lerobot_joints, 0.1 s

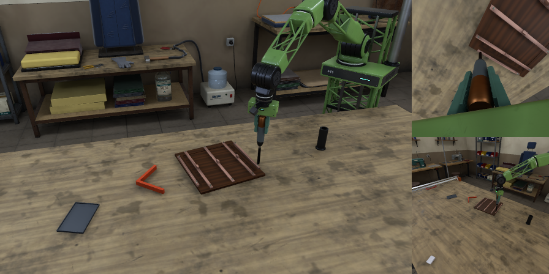R joints -3 60 61 0 59 162, 1097 54 185, 0 0 -100, 36 -93 0, 30. Torso joints 700. Base. Camera 2155 711 874, -64 -58 -50, -67 74 -1
{"j1.pos": -3.0, "j2.pos": 59.9, "j3.pos": 61.2, "j4.pos": -0.2, "j5.pos": 58.5, "j6.pos": 162.0, "grip.pos": 29, "t1.pos": 700.0, "forward.pos": 0.0, "left.pos": 0.0, "turn_left.pos": 0.0}

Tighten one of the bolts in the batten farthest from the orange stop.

{"j1.pos": -2.9, "j2.pos": 60.2, "j3.pos": 61.3, "j4.pos": 0.1, "j5.pos": 58.3, "j6.pos": 161.8, "grip.pos": 19, "t1.pos": 700.1, "forward.pos": 0.1, "left.pos": 0.0, "turn_left.pos": 0.0}
